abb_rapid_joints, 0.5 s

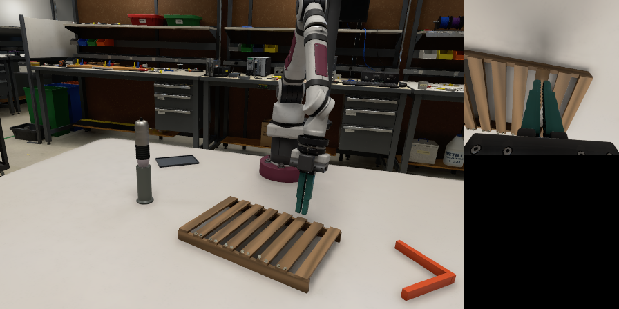R joints -17 33 115 -18 29 31, 380 97 64, 14 -4 -99, 20 98 -1, 3. Camera 1126 136 428, -91 -27 -31, -29 96 3
MoveAbsJ [-17.1,32.9,115.0,-18.4,29.4,30.6], vmax, fine, tool0;
g_MoveTo 3.3;

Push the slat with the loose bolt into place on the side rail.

MoveAbsJ [-17.4,34.3,115.1,-18.1,28.5,36.2], vmax, fine, tool0;
g_MoveTo 6.1;
